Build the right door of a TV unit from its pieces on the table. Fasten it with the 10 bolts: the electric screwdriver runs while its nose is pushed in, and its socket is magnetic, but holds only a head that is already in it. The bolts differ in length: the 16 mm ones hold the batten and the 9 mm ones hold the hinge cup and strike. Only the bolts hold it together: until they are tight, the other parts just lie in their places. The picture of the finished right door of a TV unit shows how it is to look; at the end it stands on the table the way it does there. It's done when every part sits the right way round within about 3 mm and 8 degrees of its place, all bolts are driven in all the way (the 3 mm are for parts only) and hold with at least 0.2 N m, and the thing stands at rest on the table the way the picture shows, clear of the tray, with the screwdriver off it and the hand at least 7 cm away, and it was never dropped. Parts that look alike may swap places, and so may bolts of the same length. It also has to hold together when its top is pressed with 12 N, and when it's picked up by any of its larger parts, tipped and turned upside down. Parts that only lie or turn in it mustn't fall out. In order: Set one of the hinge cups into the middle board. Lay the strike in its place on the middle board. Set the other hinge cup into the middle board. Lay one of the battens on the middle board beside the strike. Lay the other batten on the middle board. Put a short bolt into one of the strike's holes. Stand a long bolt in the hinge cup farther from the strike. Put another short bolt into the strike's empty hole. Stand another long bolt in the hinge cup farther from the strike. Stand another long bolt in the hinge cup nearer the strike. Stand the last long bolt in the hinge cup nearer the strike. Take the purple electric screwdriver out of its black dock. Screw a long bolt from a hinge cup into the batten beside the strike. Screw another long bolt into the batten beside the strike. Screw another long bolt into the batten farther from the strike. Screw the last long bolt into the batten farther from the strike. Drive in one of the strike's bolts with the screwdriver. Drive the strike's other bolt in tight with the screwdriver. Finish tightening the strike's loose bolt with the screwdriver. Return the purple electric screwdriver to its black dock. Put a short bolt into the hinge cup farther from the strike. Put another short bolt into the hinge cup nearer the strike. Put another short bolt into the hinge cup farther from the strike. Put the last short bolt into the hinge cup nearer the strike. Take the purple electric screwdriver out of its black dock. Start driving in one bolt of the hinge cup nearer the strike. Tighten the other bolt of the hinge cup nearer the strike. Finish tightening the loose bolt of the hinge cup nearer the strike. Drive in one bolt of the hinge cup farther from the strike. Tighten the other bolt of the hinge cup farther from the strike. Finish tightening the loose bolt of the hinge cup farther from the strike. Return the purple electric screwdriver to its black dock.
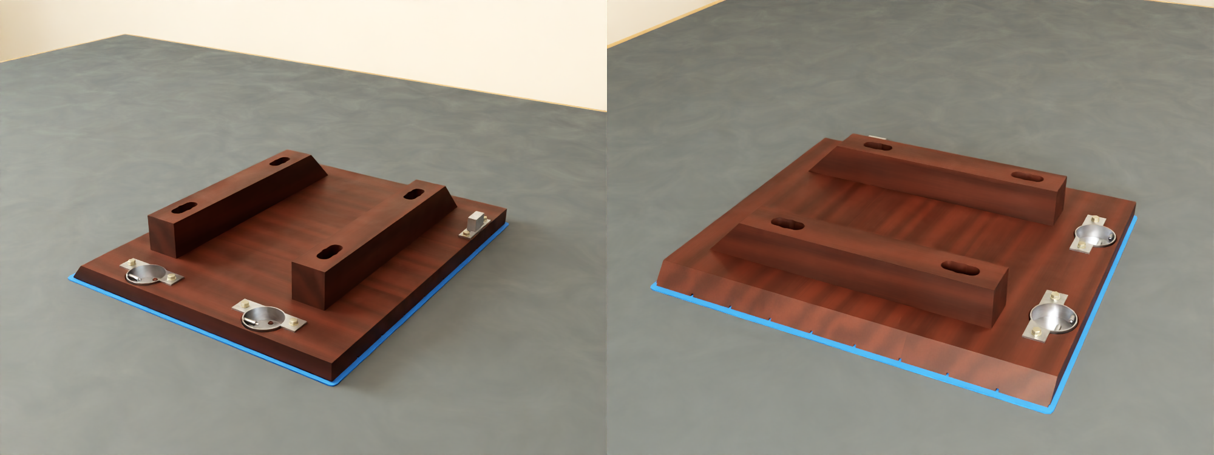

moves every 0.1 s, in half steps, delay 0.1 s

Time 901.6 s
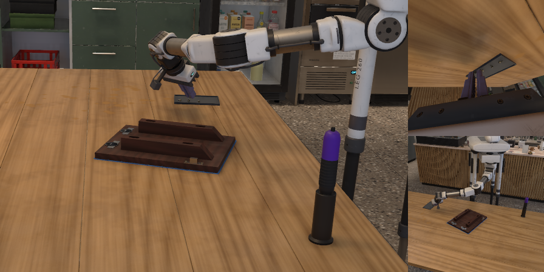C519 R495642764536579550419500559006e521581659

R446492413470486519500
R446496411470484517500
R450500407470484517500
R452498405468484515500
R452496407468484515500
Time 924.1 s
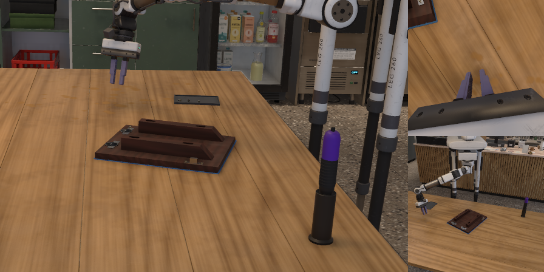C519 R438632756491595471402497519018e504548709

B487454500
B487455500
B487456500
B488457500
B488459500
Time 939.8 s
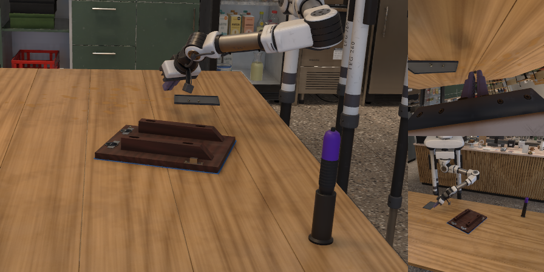C519 R476634756464570561414500449006e581572690

R468472413474520487500
R472476411474520487500
R472480409472520489500
R474486405472520491500
R474492403470522491500
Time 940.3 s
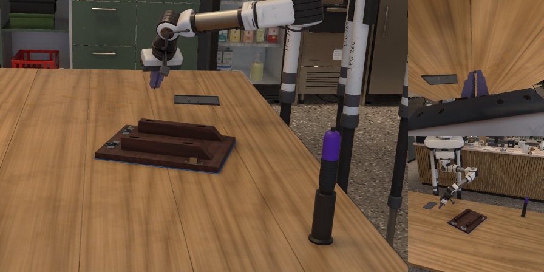C519 R468627733482586547406500466006e567560689

R472498401470522491500
R472504401468522491500
R472510401468520493500
R472512403468522495500
R472514405466522497500
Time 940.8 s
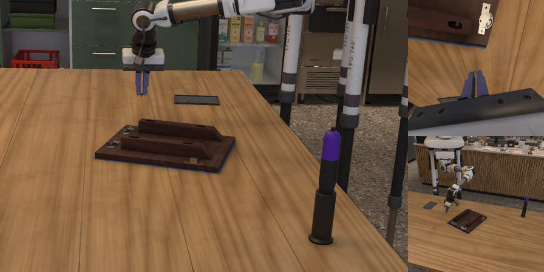C519 R461628707496597525401500485006e553553692

R474516405466522499500
R476520406466522499500
R478524406466522501500
R476526406468522503500
R478530408470520503500
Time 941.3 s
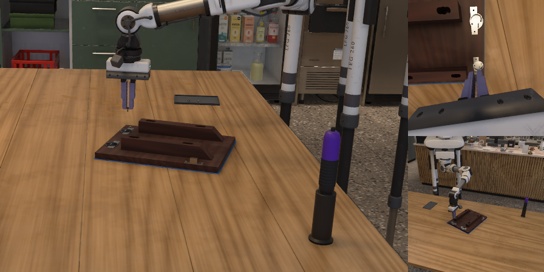C519 R454632683500600497400500505006e542552696

R480532416472518503500
R482534428474516505500
R489534448482512504500
R495534474490506502500
R502526492
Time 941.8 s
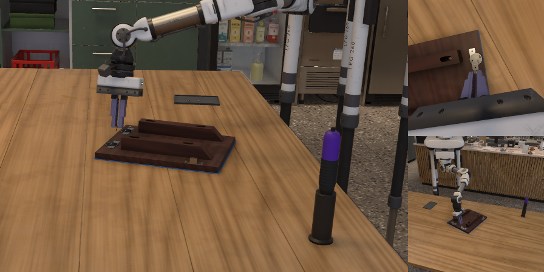C519 R450640665496597477402500518006e537556698

hold
R502504500
hold
hold
hold
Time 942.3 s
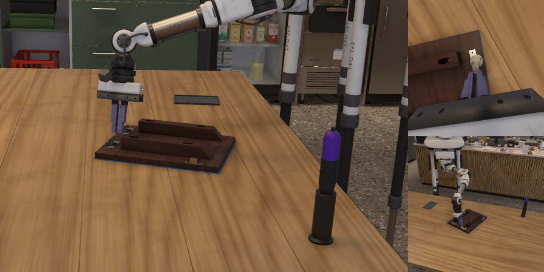C519 R450642665495597476402500519006e537558698

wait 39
R500504500
R500508502500500498500
R502510502500500496500
R502508502500500496500
R502506500500500496500
R502506500
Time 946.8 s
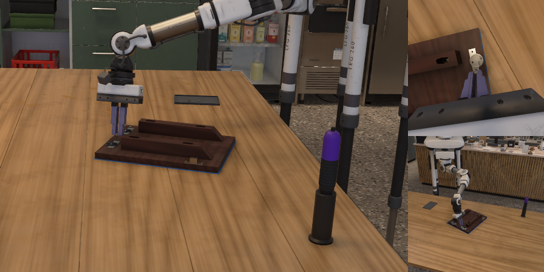C519 R450644665497597476402502519006e536558698

R502506500
R500506500
R500504500
hold
R500502500
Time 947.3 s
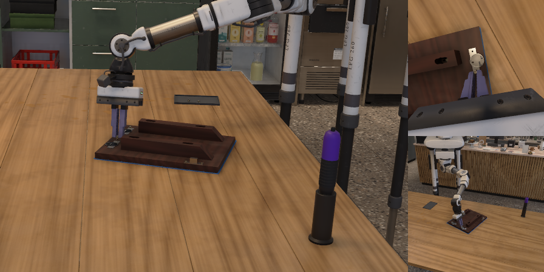C519 R451645665498597476402503519006e535559698

R500502500
R500502500
R500502500
R500502500
R500502500
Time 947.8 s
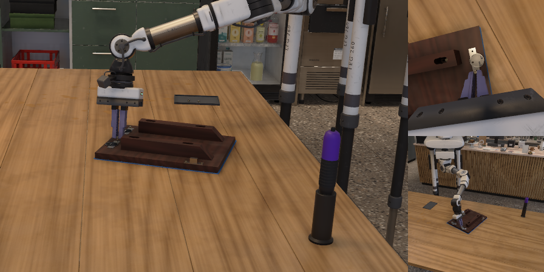C519 R451646665498597476402503519006e535560698

hold
R498502500
R500502500
hold
hold
R500504500
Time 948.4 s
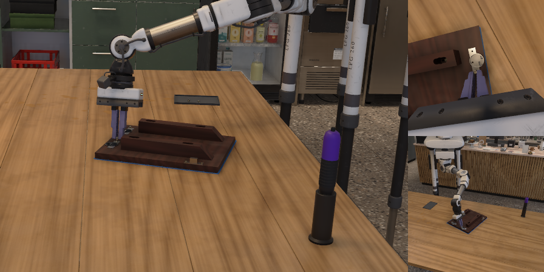C519 R451646665498597476402503519006e535560698

hold
hold
hold
R498506502
R498508502
hold
R500510500
R500502500
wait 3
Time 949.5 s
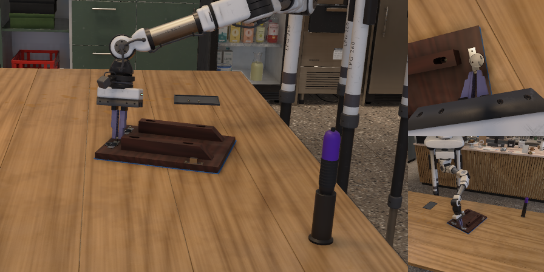C519 R450646665498597476402503519006e535560699

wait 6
R498500500
R498498500
R498498498
hold
R502500500
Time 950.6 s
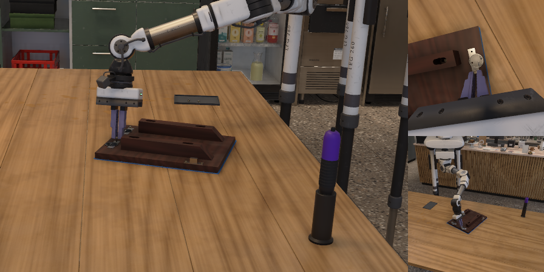C519 R450646665498597476402503519006e535560699

hold
R502502500
R500502500
hold
R498502498
R500502498
R502504500
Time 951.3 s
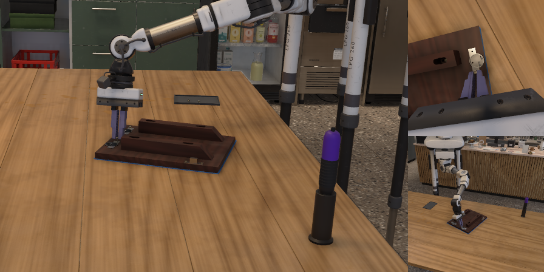C519 R450646665498597476402503519006e535560699

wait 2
R500504500
hold
R500506500
hold
R502510500
hold
R500502500
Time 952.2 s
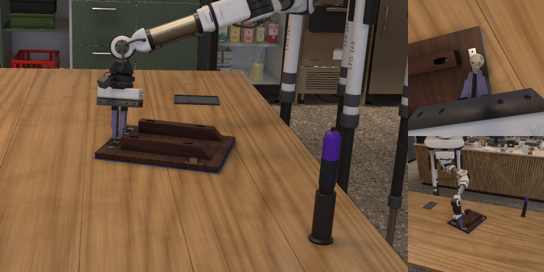C519 R451646665498597476402503519006e535560699

hold
hold
hold
hold
hold
hold
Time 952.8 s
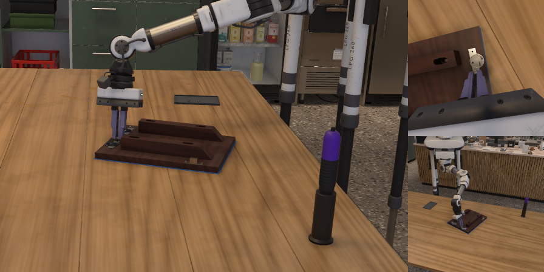C519 R451646665498597476402503519006e535560699

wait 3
R502502500
R502504500
hold
R500506500
hold
hold
R502506498
R500506498
R498506500
R498506502
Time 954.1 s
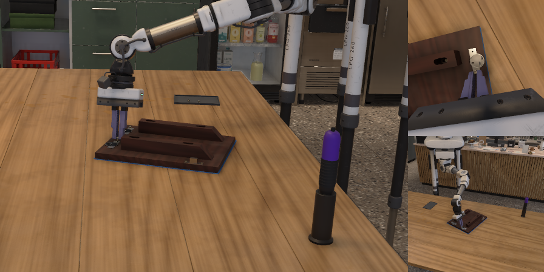C519 R451646665498597476402503519006e535560698

R502506502
R502506504
R502506502
R502506500
R502506498
R502506496
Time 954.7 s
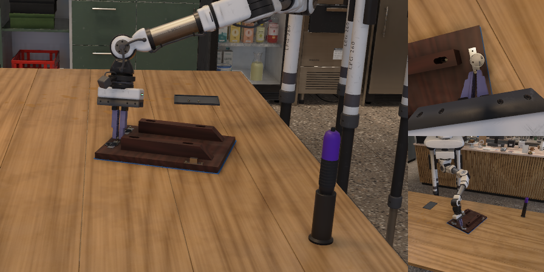C519 R451646665498597476402503519006e535560698

hold
R500506494
hold
R498506498
R496506500
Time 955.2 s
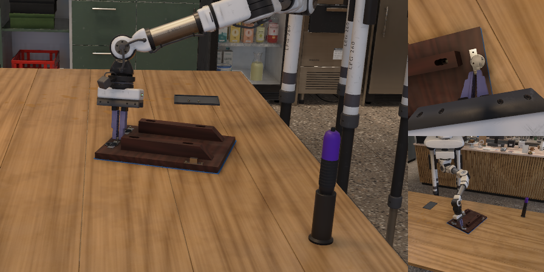C519 R451646664498597476402503519006e535560698

R496506502
R496506504
R496506506
R498506508
hold
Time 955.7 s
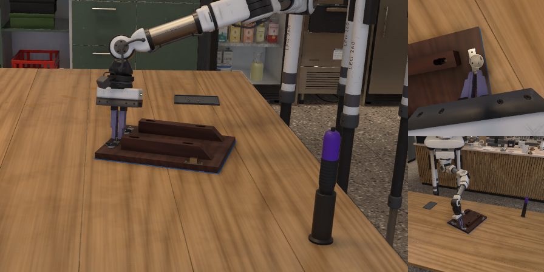C519 R450646665498597476402503519006e534560699

R500504502
R500502500
R500502500
R500504500
R500506500
R500506500
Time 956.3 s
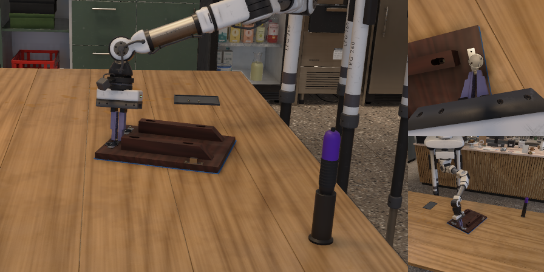C519 R450647665498597476402503519006e534561699

R500508500
R500510500
hold
R500508500
R500506500
hold
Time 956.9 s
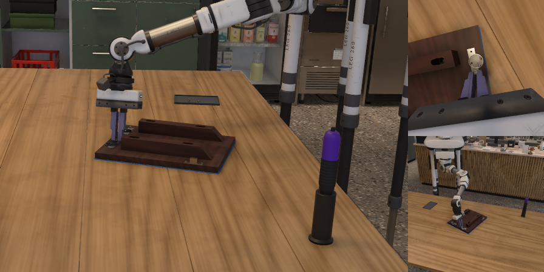C519 R450647665498597476402503519006e534561699

hold
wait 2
R498506500
hold
R500508502
R502506502
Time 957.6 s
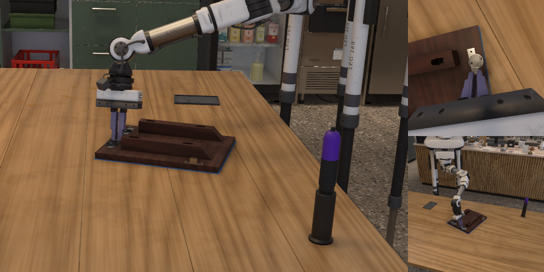C519 R450647665498597476402503519006e534561699

hold
hold
R502506500
R504508498
R502506498
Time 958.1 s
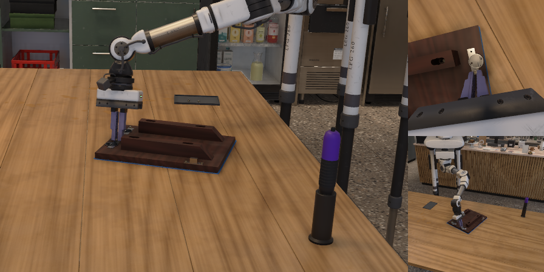C519 R450647665498597476402502519006e534561699

hold
R500508498
R500506496
R498506496
R496508498
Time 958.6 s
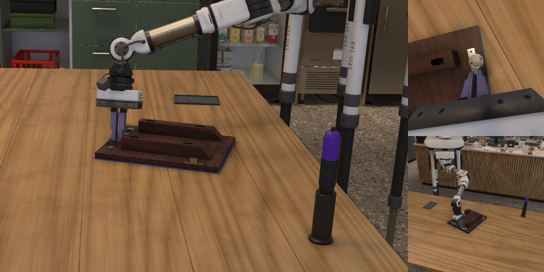C519 R450647665498597476402503519006e534561699

R496508500
R496506502
hold
R496506504
R498506506
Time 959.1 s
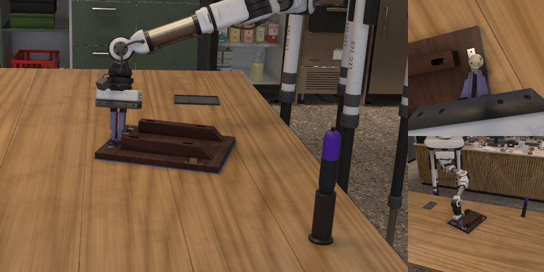C519 R450647665499597476402503518006e534561699

hold
R500506508502502500500
hold
R502506510
R504506510
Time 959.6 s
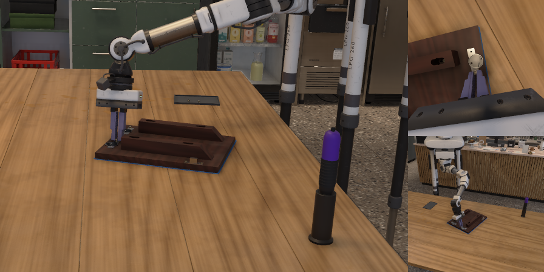C519 R450647665498597476402503519006e534561699

R504506508
R502508506
R502508504
R500506502
R498506500
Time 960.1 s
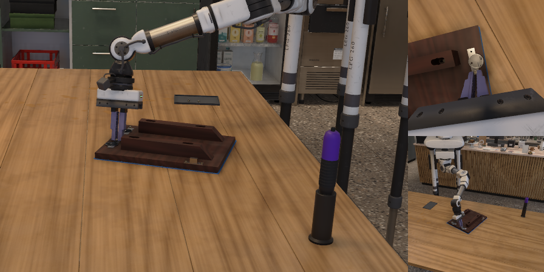C519 R450647665498597476402502519006e535561699

R498508498
R498506496
hold
hold
hold
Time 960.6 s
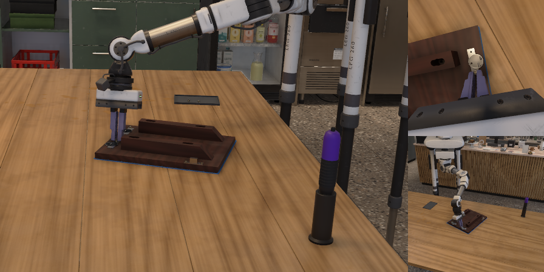C519 R450647665498597477402503519006e534561699

R502506496
R500506494
hold
R500506492
R500506490
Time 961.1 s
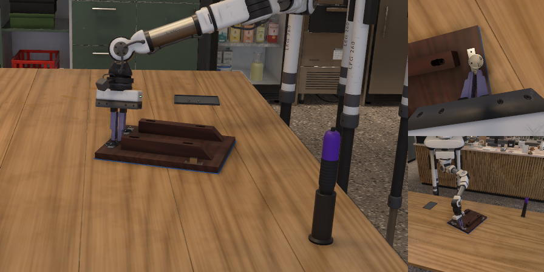C519 R450647665499597477402503519006e534561699

R500506488
R500502500500500500500
hold
hold
hold
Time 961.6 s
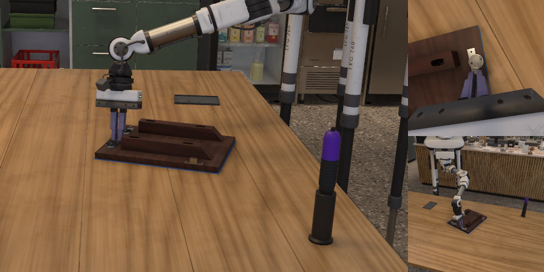C519 R450647665499597478402503519006e534561699

hold
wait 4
R500502498500500500515
R500502498500500500512
hold
hold
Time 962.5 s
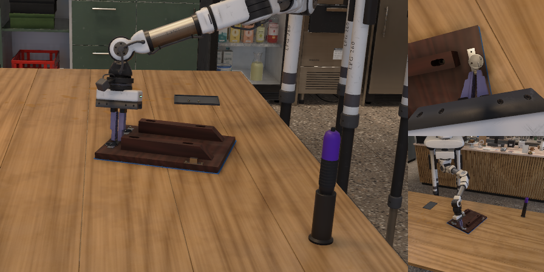C519 R450647665499597478402503519007e534561699

R498502500
hold
hold
hold
hold
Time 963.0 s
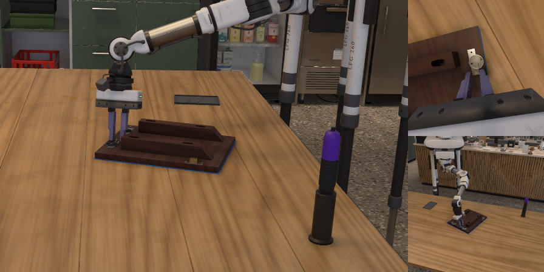C519 R450647664499597478402503519018e534561699

hold
hold
hold
hold
hold
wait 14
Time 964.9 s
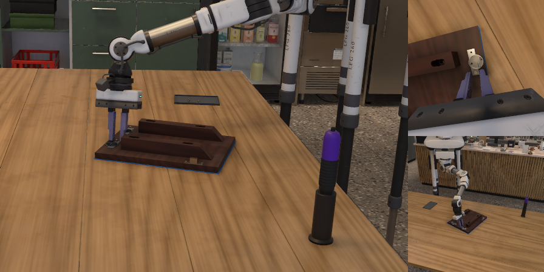C519 R450647664499597478402503519018e534561699

hold
hold
hold
hold
hold
hold
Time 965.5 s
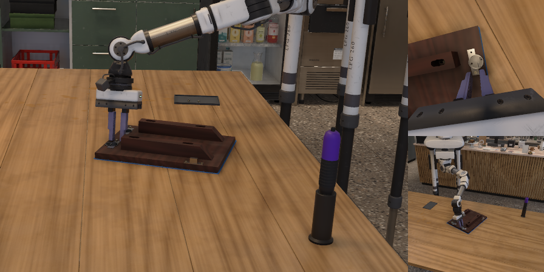C519 R450647664499597478402503519018e534561699

hold
hold
hold
hold
hold
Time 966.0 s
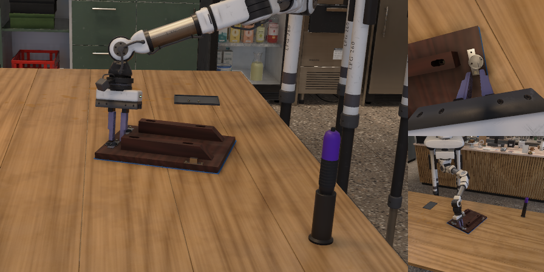C519 R450647664499597478402503519018e534561699

hold
hold
hold
hold
hold
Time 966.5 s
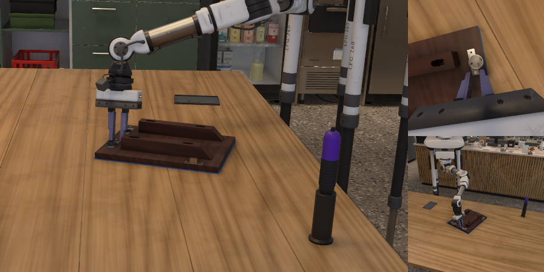C519 R450647664499597478402503519018e534561699

hold
hold
hold
hold
hold
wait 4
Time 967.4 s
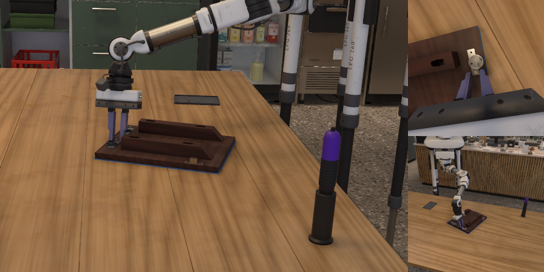C519 R450647664498597478402503519018e534561699

hold
hold
hold
hold
hold
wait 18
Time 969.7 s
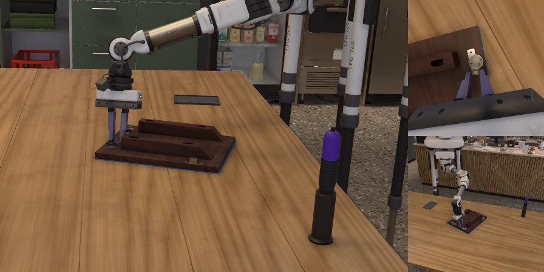C519 R450647664498597478402503519018e534561699

hold
hold
hold
hold
hold
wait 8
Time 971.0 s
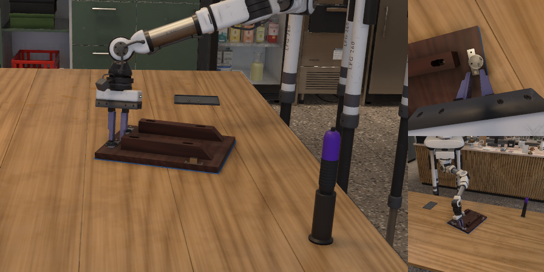C519 R450647664498597478402503519018e534561699

hold
hold
hold
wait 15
R500492502
R502476504500500500512
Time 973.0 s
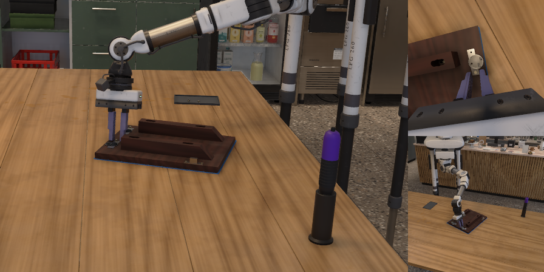C519 R450647664498597478402503519018e534561699

R506466516504508500500
R511466534508520498500
R513472550514530496500
R515476556516534496500
R517478558516536494500
